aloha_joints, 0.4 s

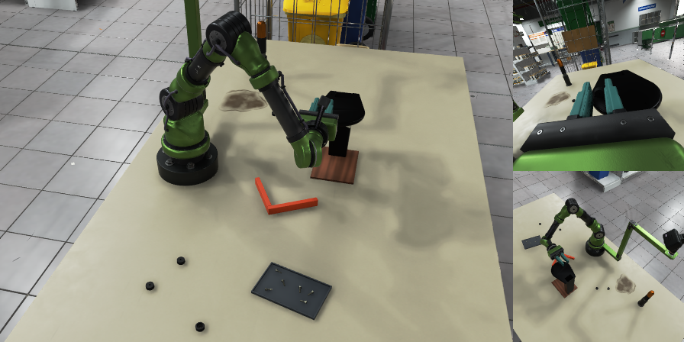R joints 34 34 12 113 27 120 -7, 360 58 215, 3 100 0, 100 -3 -1, 25. Camera 465 -1109 898, -19 77 -61, 97 23 -1
[0.602, 0.600, 0.214, 1.972, 0.464, 2.087, -0.126, 0.27]

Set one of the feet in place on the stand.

[0.574, 0.560, 0.187, 1.973, 0.473, 2.048, -0.083, 0.27]
